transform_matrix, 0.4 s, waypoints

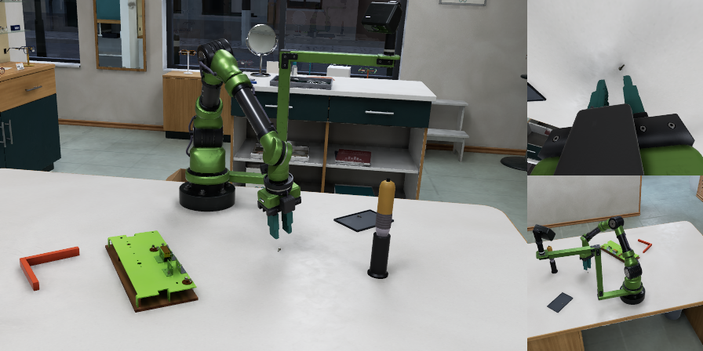R 297 251 56, -24 6 -97, 61 -77 -20, 27. Camera 1586 345 612, -95 -10 -31, -12 99 4
matrix: 0.759 0.606 -0.239 0.297 0.634 -0.771 0.059 0.251 -0.149 -0.197 -0.969 0.056; gripper: 0.027

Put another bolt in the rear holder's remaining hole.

matrix: 0.403 0.914 0.049 0.295 0.915 -0.402 -0.016 0.251 0.005 0.052 -0.999 0.056
